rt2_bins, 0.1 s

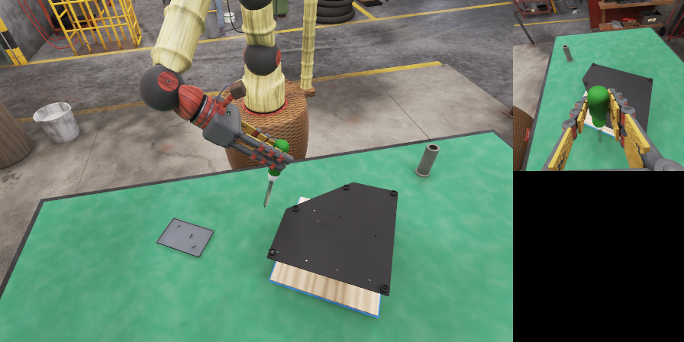R 568 -76 325, 11 75 -65, 99 -15 0, 35. Base. Camera 1067 -198 776, -71 10 -70, 20 98 -6

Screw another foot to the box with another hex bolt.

0 129 136 131 139 126 128 205 128 128 128
